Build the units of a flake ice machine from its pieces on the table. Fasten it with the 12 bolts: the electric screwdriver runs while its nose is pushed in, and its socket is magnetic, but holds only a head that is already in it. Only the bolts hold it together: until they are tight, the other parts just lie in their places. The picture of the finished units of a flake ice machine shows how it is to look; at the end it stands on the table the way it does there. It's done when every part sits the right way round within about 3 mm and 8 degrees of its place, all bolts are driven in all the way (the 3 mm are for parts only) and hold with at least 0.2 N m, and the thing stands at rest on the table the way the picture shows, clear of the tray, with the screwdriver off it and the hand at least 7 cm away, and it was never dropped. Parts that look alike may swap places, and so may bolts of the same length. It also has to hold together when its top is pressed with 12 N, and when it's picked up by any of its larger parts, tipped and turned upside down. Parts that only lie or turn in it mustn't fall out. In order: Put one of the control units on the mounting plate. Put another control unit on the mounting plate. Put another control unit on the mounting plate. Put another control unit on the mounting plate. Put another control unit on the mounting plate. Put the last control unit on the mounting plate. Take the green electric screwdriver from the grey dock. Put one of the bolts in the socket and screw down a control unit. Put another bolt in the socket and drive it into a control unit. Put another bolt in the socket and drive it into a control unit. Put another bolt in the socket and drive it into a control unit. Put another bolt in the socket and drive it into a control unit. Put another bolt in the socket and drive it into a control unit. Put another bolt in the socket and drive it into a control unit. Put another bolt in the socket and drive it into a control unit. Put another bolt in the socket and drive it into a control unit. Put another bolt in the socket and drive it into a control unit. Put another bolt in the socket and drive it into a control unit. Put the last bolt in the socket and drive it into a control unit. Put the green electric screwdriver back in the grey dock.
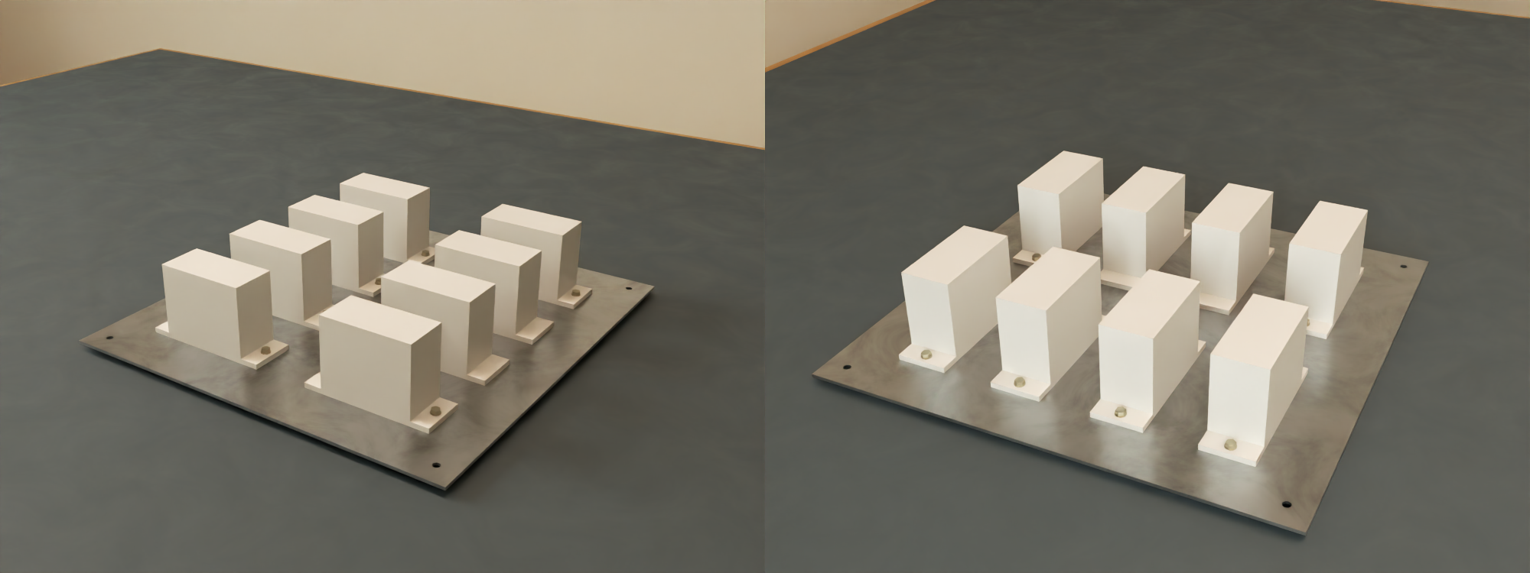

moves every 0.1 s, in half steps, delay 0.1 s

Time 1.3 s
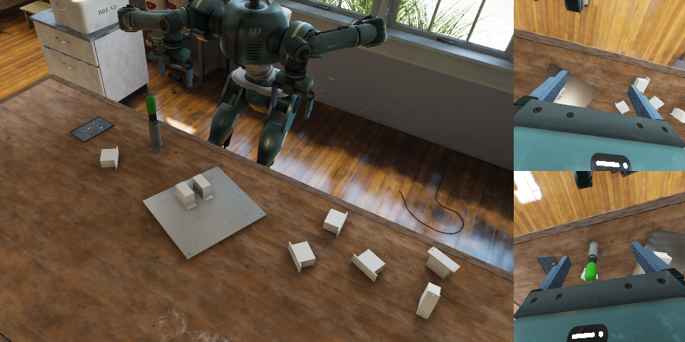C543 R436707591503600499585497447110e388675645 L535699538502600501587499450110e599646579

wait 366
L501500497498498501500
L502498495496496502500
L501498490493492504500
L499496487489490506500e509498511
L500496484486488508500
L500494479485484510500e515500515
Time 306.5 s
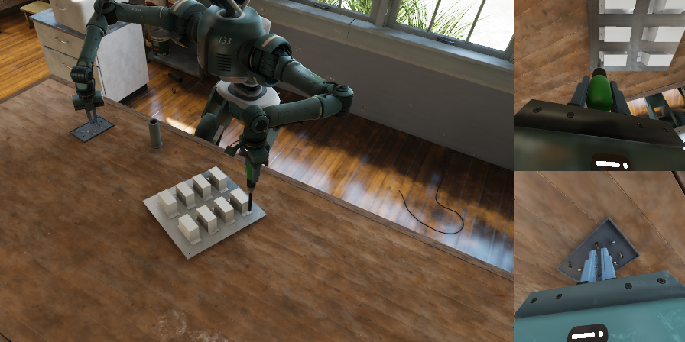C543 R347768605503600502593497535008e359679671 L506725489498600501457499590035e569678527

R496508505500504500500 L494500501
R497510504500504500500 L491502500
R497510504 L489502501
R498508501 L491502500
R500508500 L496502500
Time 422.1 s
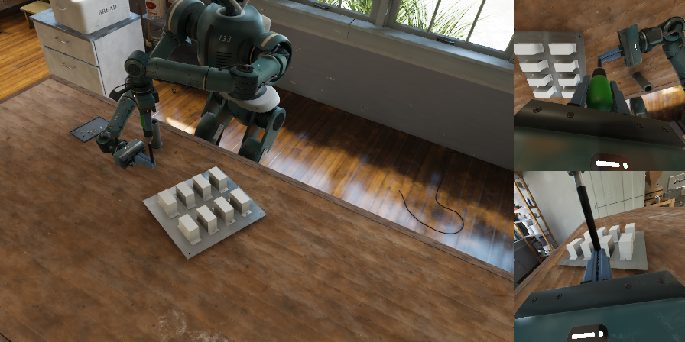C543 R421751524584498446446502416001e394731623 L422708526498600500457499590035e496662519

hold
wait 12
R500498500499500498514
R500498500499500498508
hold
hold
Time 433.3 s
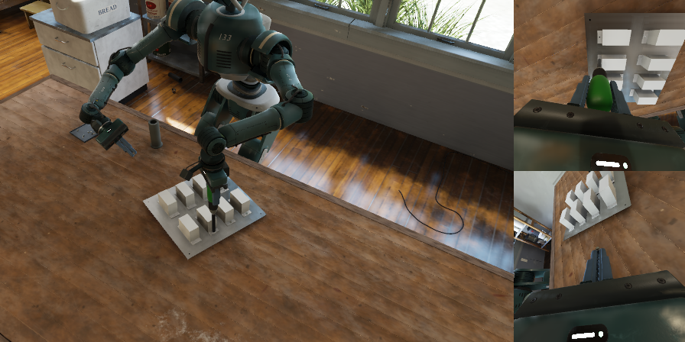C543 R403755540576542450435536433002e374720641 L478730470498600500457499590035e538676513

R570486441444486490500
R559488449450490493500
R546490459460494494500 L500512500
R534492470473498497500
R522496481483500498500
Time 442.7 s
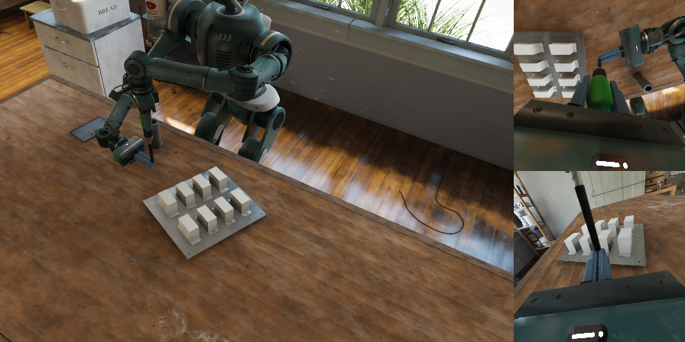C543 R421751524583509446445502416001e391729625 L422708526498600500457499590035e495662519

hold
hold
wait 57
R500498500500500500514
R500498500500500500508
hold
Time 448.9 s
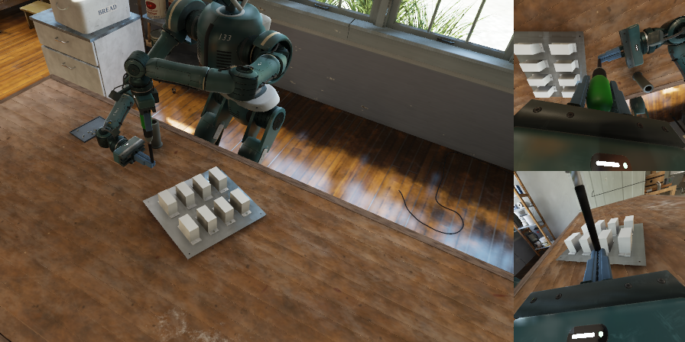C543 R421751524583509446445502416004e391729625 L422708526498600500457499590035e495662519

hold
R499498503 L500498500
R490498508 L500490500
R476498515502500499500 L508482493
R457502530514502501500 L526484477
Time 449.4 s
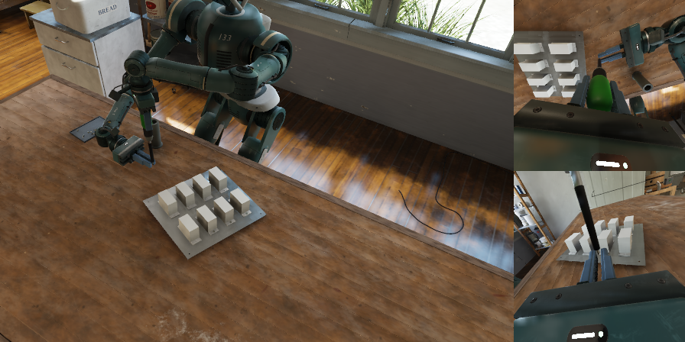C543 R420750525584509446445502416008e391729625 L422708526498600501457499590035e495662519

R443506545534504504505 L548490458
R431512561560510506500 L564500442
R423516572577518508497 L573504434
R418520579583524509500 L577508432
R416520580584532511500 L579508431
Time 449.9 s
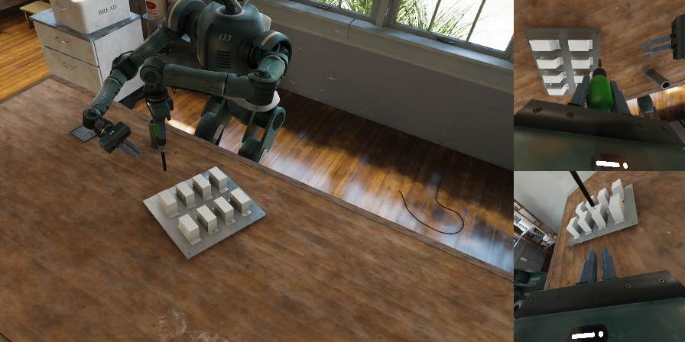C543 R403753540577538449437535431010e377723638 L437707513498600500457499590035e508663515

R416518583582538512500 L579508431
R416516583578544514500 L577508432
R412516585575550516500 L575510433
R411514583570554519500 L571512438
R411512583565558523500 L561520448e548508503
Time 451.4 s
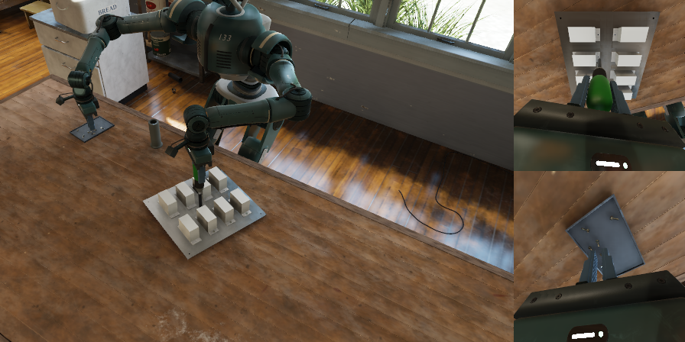C543 R347767595497600502448496585010e360693666 L466726487498600500457499590035e536674513

hold
R500500500
hold
hold
hold
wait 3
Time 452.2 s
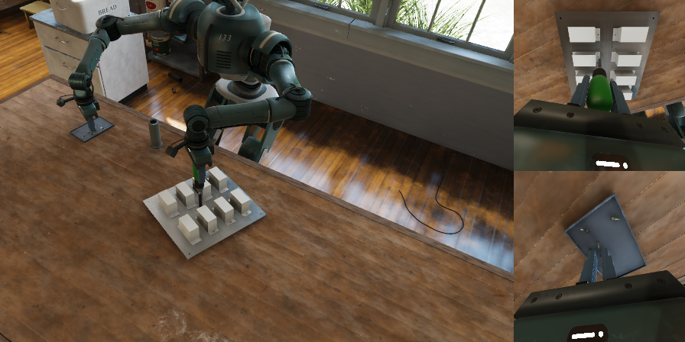C543 R347768595497600502448496585010e360694665 L466726487498600500457499590035e536674513

hold
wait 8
R496500497 L499500498
R494502497
R486502492e499494489 L497502495
R483504489 L498502492
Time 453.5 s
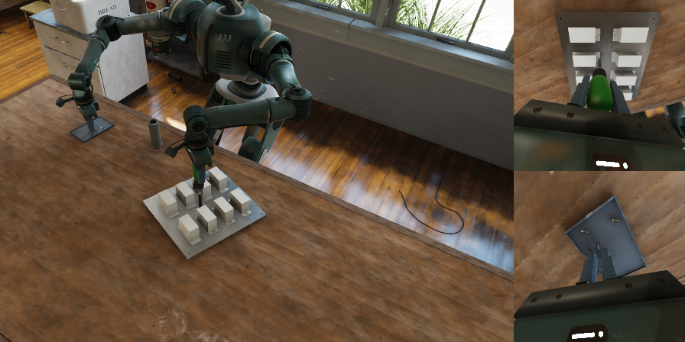C543 R346768595497600502448496585010e360694665 L466726487498600500457499590035e535674513

R480506488 L498502492
R483508489500498500500
R489508492 L500502500
R494508497 L500504500
R497508499 L500506500
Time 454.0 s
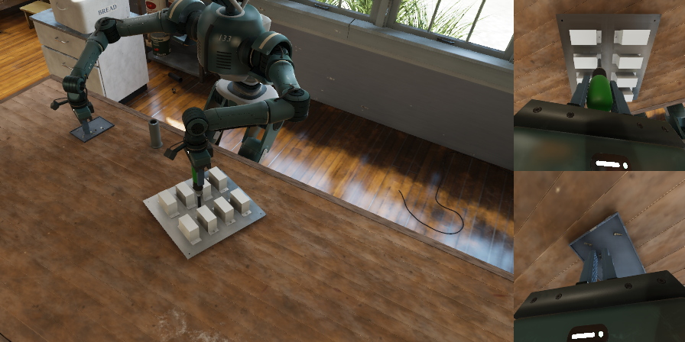C543 R342770592497600502447496585010e360694661 L465727486498600500457499590035e534674513

R500506500 L500504500
R501506502 L500504500
hold
hold
hold
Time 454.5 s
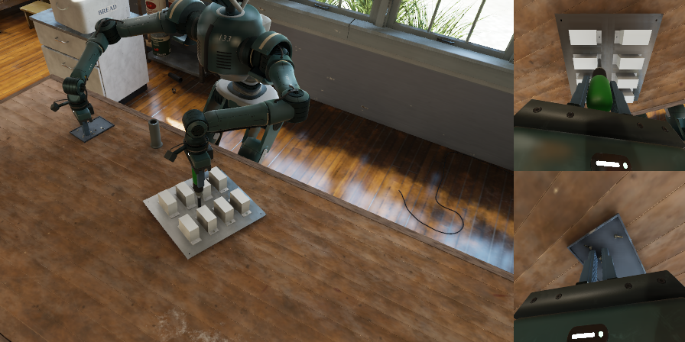C543 R342771592497600502447496585010e360695660 L465728486498600500457499590035e534675513

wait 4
R500500500500500500496
hold
L500500500
R500498500 L500502500
R500494500 L501506502
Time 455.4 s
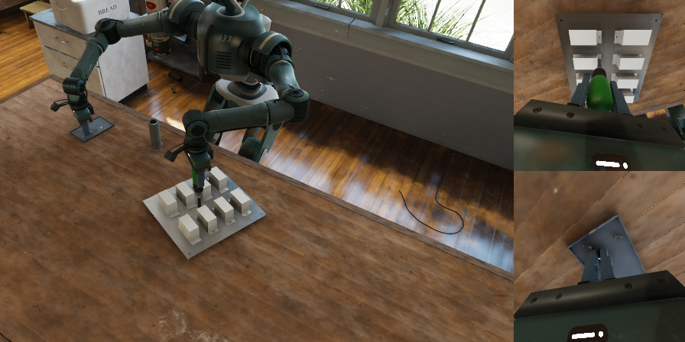C543 R342771592497600502447496585006e360695660 L465729485498600500457499590035e534675513

R495490503 L501508502
R487490509 L500510500
R480494513 L500512500
R475500514 L500512500
R482504510
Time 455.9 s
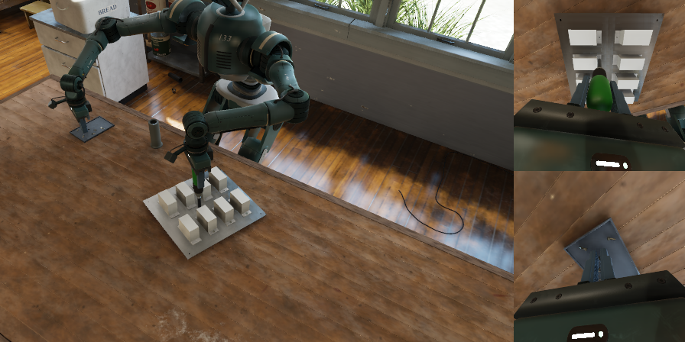C543 R339769594497600502447496585006e360694662 L465730486498600500457499590035e534675513

R493510504
L500510500
R499506498500500500504
R499504498
hold
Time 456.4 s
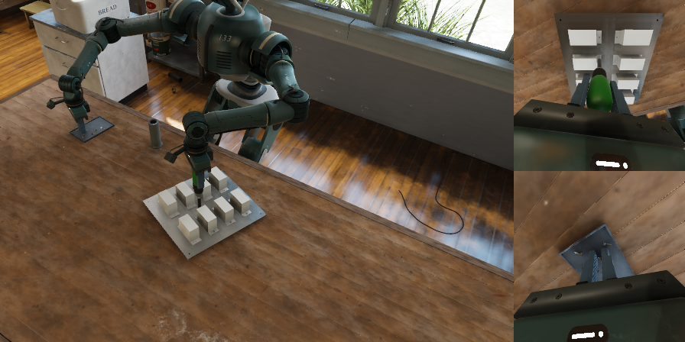C543 R337771595497600502447497585010e360695662 L465730486498600500457499590035e534676513

R500498500
R500494500 L500510500
R501488502
R504484503500500500503
R514486508
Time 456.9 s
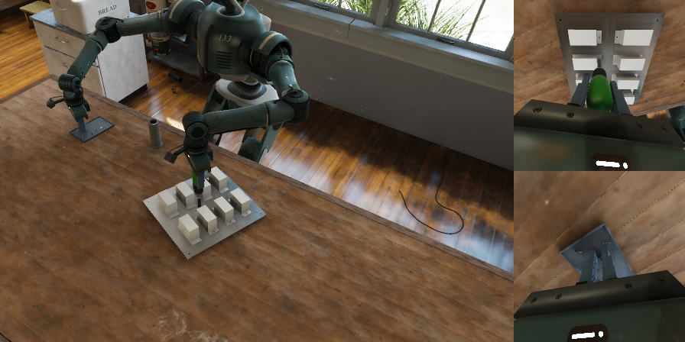C543 R337770595497600502447497585010e360694662 L465730486498600500457499590035e534676513

R528492517500500500497 L500510500
R525498516
R514500508 L500512500
hold
hold
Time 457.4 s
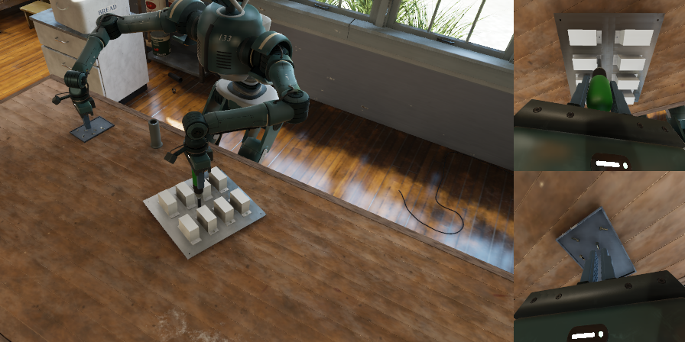C543 R342768598497600502447497585008e360693667 L465730486498600500457499590035e534676513

hold
R499500498
hold
hold
hold
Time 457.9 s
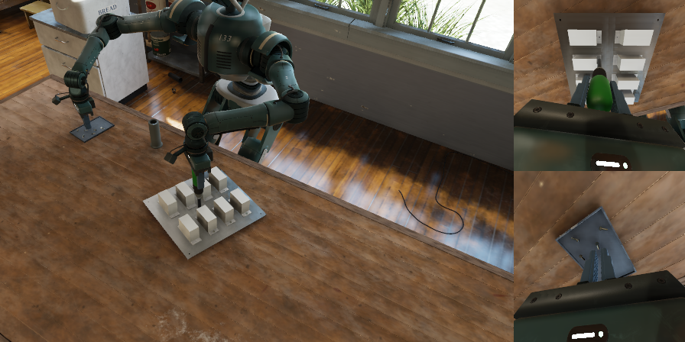C543 R342768598497600502447497585008e360693667 L465730486498600500457499590035e534676513

hold
hold
hold
hold
L500510500
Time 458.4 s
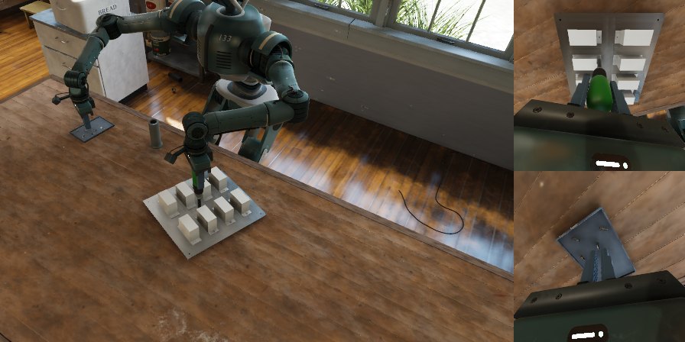C543 R342768598497600502447497585008e360693667 L465730486498600500457499590035e534676513

hold
hold
hold
L500510500
hold
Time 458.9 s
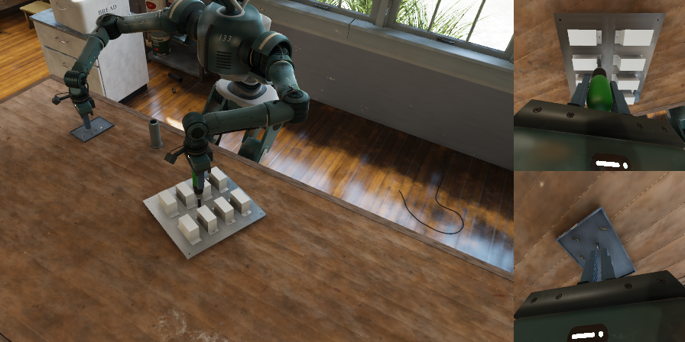C543 R342768598497600502447497585008e360693667 L465730486498600500457499590035e534676513

hold
hold
L500510500
hold
hold
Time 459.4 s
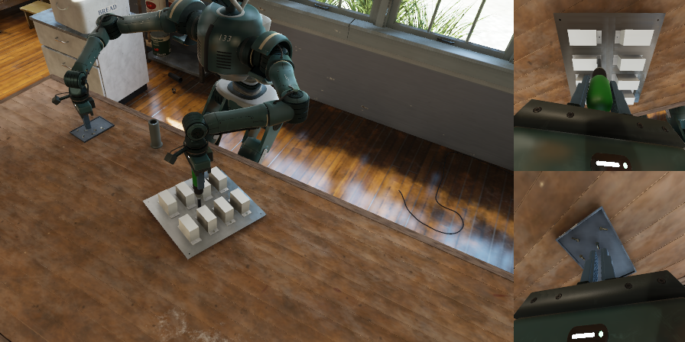C543 R342768598497600502447497585008e360693667 L465731486498600500457499590035e534676513

L500510500
hold
L501510502
hold
hold
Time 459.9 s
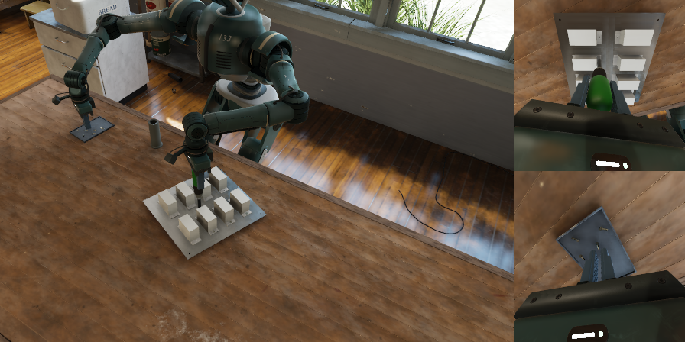C543 R342768598497600502447497585008e360693667 L465731486498600500457499590035e534676513

L502510499
hold
hold
hold
hold
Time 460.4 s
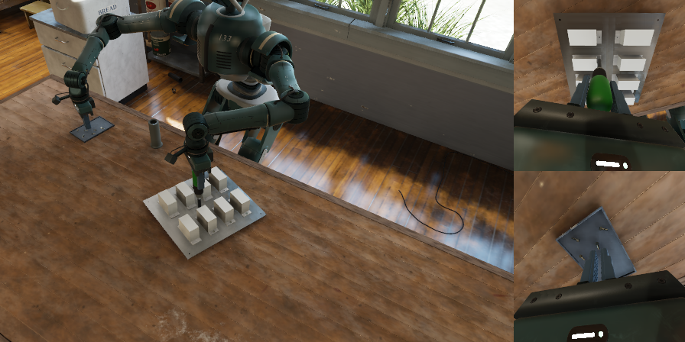C543 R342768598497600502447497585008e360693667 L465731486498600500457499590035e534676513

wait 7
R499504498500502500500 L500508500
R498506496 L500502500
R498510496500502500500 L500492500
R496510497500502500500 L501480502e503486501
R497510499 L501456502
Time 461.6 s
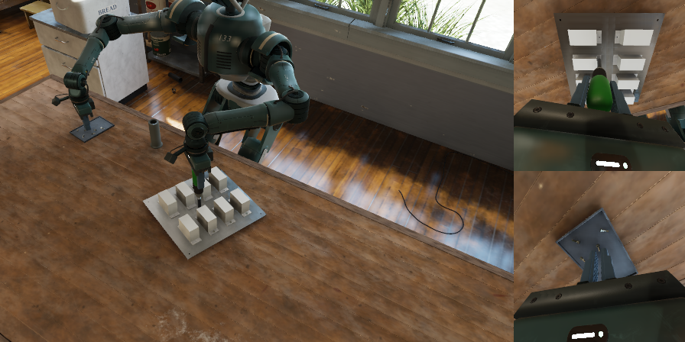C543 R342770598497600502448497585008e360694666 L465730486498600500457499590035e534676513

R498508501 L499430503
R501508502 L491428509
R500506500 L478430519
L463444536
R500504500 L447458552
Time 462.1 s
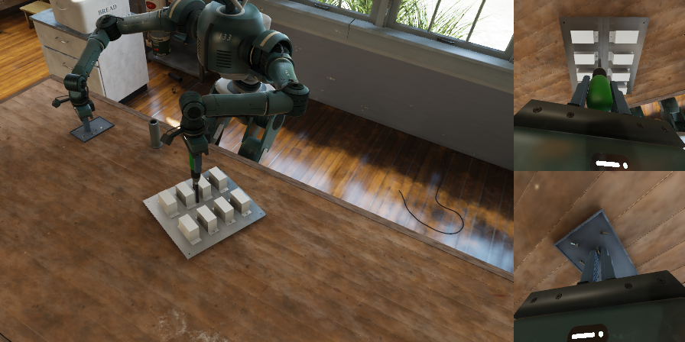C543 R341771598497600502448497586008e360694665 L463714488498600500457499590035e533670513

L436470565
L429476571e446478502
L428478572
L427476570
L427476570
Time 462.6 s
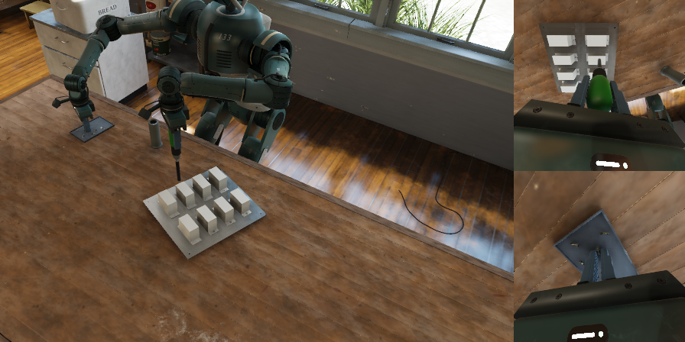C543 R341771598497600502448497586008e360694665 L445707506498600500457499590035e520664513

L427478570
L427478570
L427478570
L442490557
L465506535
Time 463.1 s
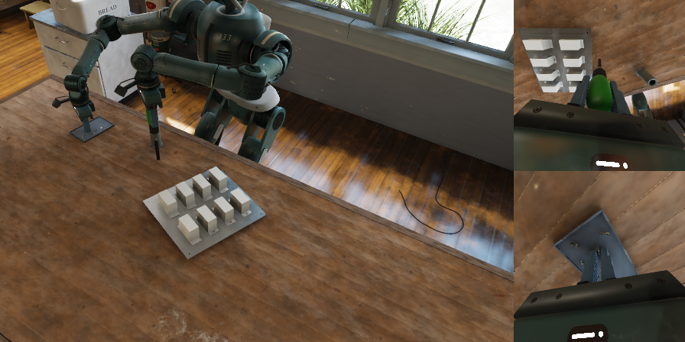C543 R341771598497600502448497586008e360694665 L426701524498600500457499590035e501660518

L484514516
hold
hold
hold
hold
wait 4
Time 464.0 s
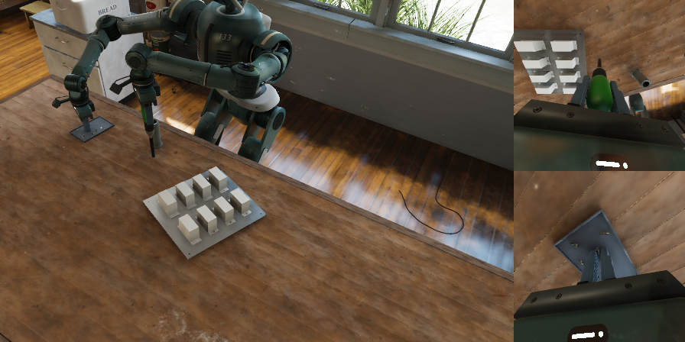C543 R341771598497600502448497586008e360694665 L423703527498600500457499590035e496661519

R500502500500500500492
hold
hold
hold
hold
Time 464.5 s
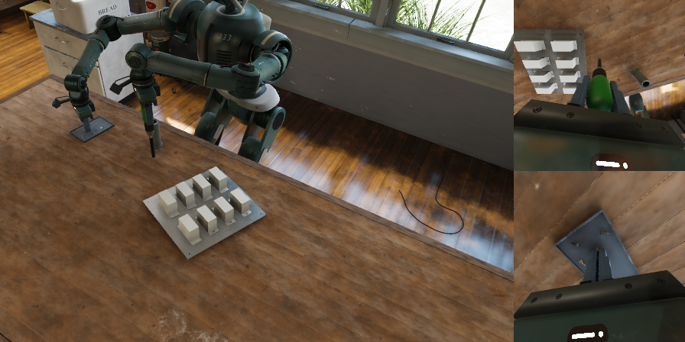C543 R341771597497600502448497586002e360694665 L423703527498600500457499590035e496661519

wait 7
R500498500
R500490500
R504478498499498498500
R510466492497494495500
R524464478492482490500
R550472454484464479500
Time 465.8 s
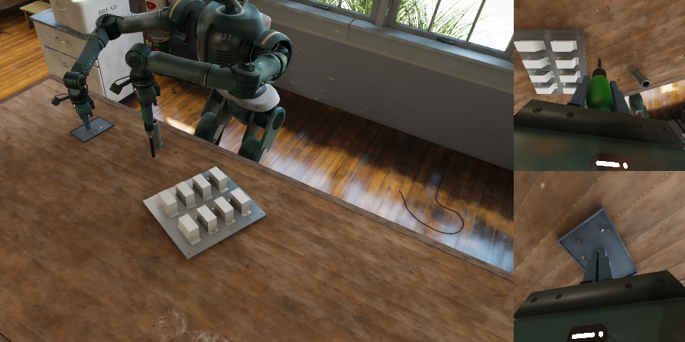C543 R342768597499600501447498585002e360693666 L423703527498600500457499590035e496661519

R574484436476448472500
R586488425466442468500
R591488420460438469500
R590486418457440471500
R592486417452442474500
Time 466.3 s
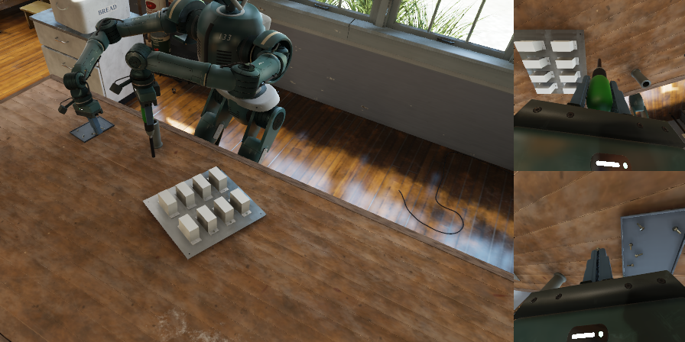C543 R360763580525595483419530550002e361696661 L423703527498600500457499590035e496661519

R591484420446444477500
R589484421443446479500
R589484421439450481500
R591484420436454483500
R590482423433460487500
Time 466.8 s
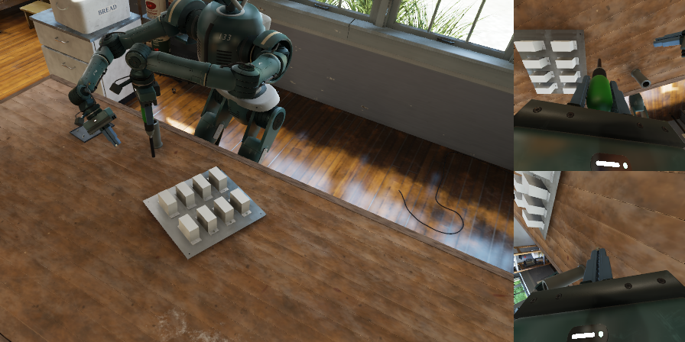C543 R383759558557573463419556485002e365708651 L423703527498600500457499590035e496661519

R587482422430464489500
R587482422425468489500
R583482427426474490500
R577482432430480493500
R567482440437486494500
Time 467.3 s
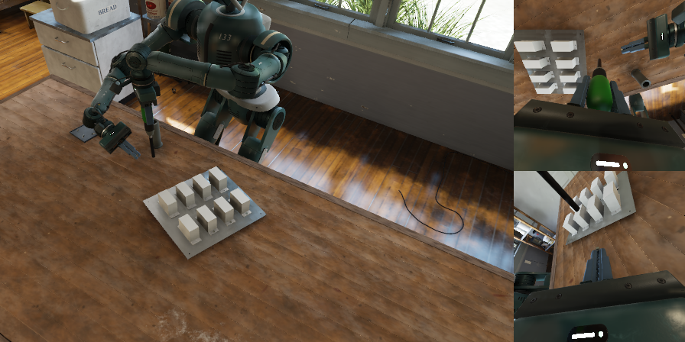C543 R407755537578536449438535430002e378723637 L423703527498600500457499590035e496661519

R557486450447490495500
R541490463460494497500
R528492476474498498500
R516496487486500499500
R506498494
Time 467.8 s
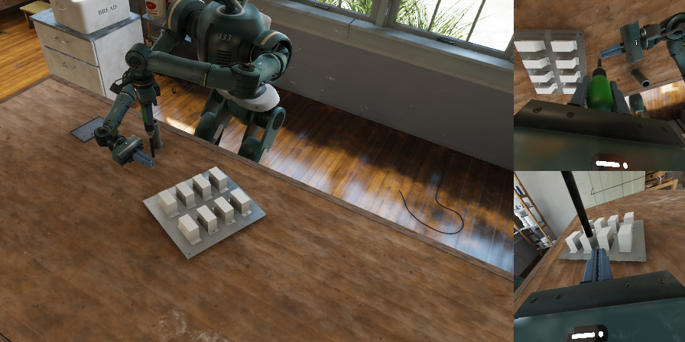C543 R420751525584510446445504416002e391729626 L423703527498600500457499590035e496661519

R502498499498500501500
hold
hold
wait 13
L499500498
L498504496
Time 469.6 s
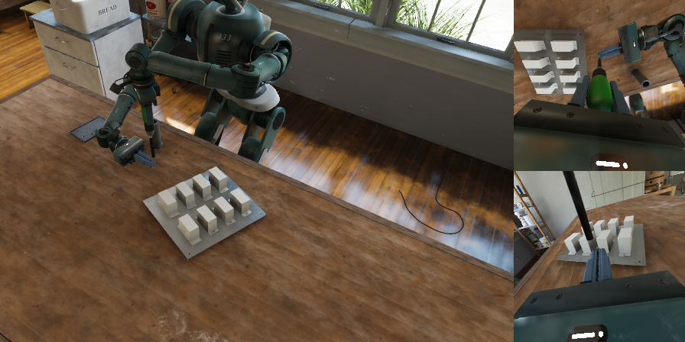C543 R421751524583509446445502416002e392729625 L423703527498600500457499590035e496661519

L495512496
L493516495
L494514494
L498508496
L499506498
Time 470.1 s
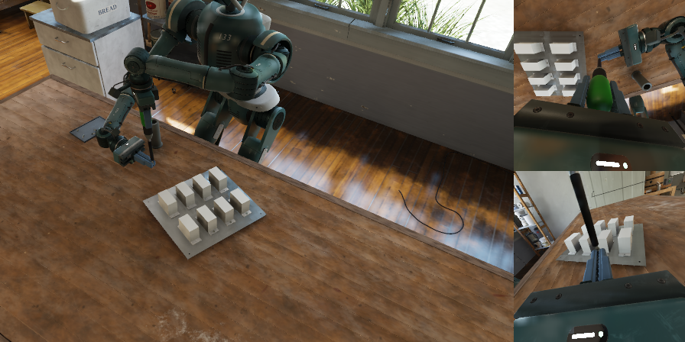C543 R421751524583509446445502416002e392729625 L422706526498600500457499590035e495662519

L500508500
L500510500
L501510502
L500512500
L500514500
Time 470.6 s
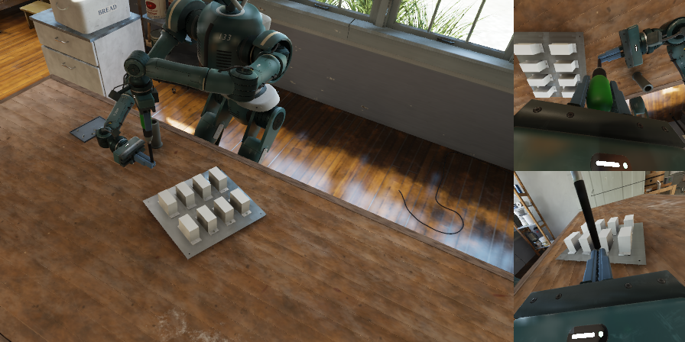C543 R421752524583510446445502416002e392729625 L422708526498600500457499590035e495663519

L502514499
hold
hold
L500506500
L498502501
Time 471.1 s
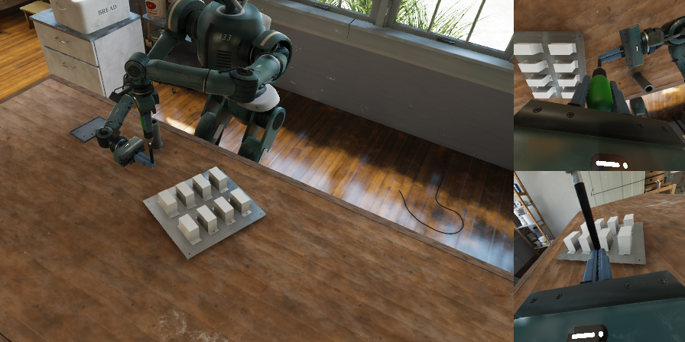C543 R421752524583510445445502416002e391729625 L422709526498600500457499590035e496664519

L500498500
L500498500
L499498503
hold
hold
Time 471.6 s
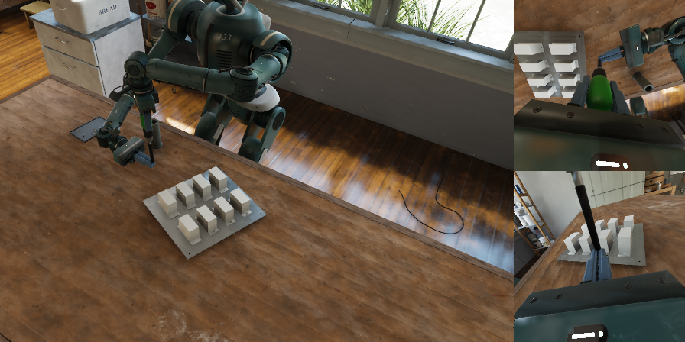C543 R421751524583509445445502416001e392729625 L422708526498600500457499590035e495663519

L500502500
hold
hold
hold
hold
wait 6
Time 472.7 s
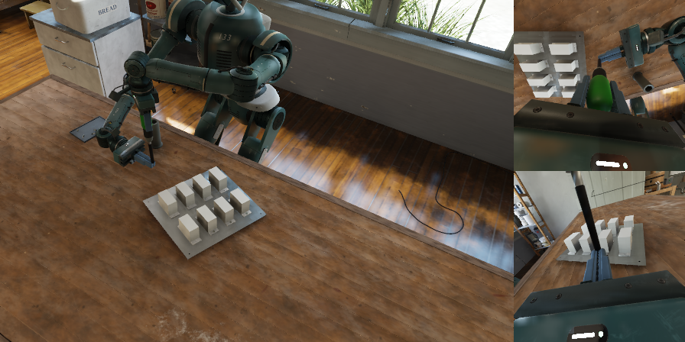C543 R421751524583509446445502416001e392729625 L422709526498600500457499590035e495663519

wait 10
R500498500499500498514
R500498500500500500508
hold
hold
hold
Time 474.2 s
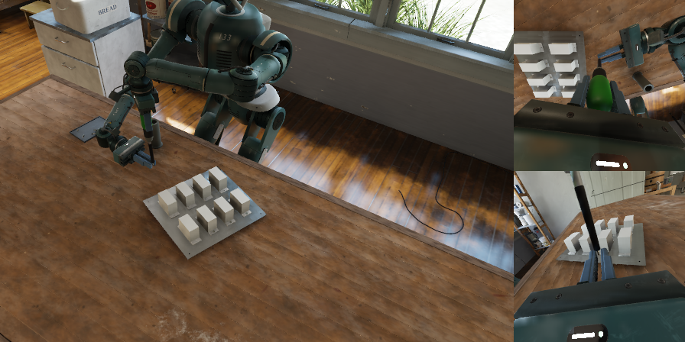C543 R421751524583509446445502416008e391729625 L422709526498600501457499590035e495663519

R495498503 L500494500
R488498507 L501484497e504486503
R471500518501500502500 L515480478
R457502533502498508500 L534484449
R442506548507498521500 L551494426
R434510562514498533500 L557502414
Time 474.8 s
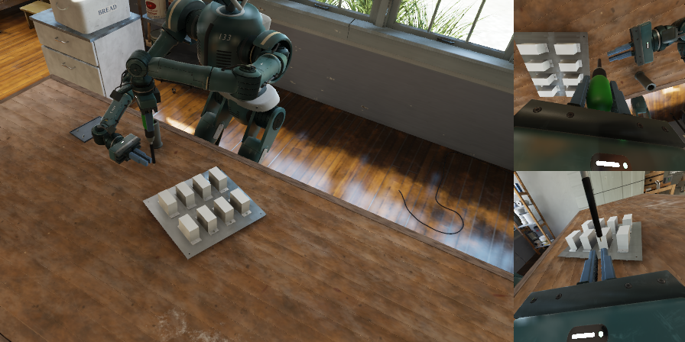C543 R415751528583511446445501416008e388729628 L425706521498600500457499590035e499662518

R425514571518498540500 L562506409
R425516576517498543500 L561506407
R425516576518496545500 L563506408
R422516578520496544500 L563504408
R420516578520494544500e455446550 L563506408
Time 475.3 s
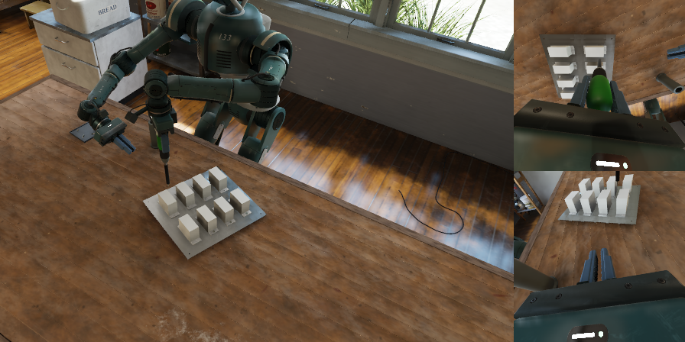C543 R396754546574547452448494415008e373720645 L441708497498600501457499590035e512665514

R420516578520494544500 L563506408
R419514577520494544500 L562506409
R417510578521494543500 L560504410e511498499
R417510578521492543500 L557510416
R420510578521492543500 L552516425
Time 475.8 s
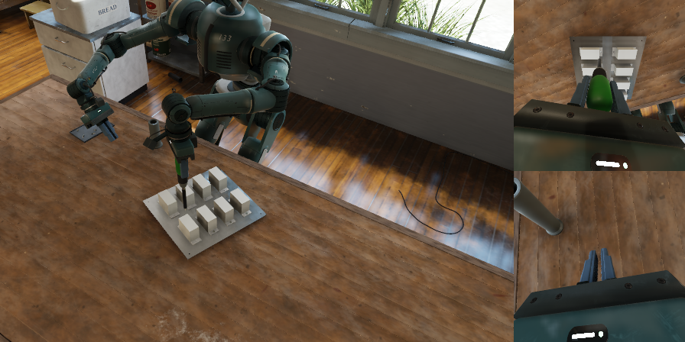C543 R375757567550580466455490411008e364707657 L457709473498600501457498590035e518667513

R418512579522492545500 L541532441
R418510579524492544500 L524542461
R419512577523492542500 L513552482
R422512575521492539500 L505552493
R439520559517494532500 L500542500
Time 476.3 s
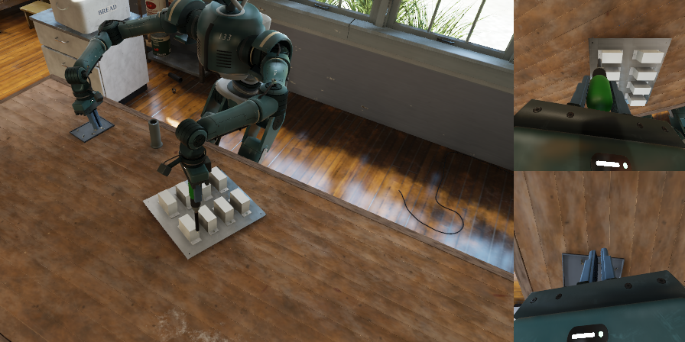C543 R353760587516598487465493407008e361699667 L466719460498600501457499590035e518671513

R460532536511496519500 L498526501
R482538517508498510500 L498512501
R492530507
R501518502
hold
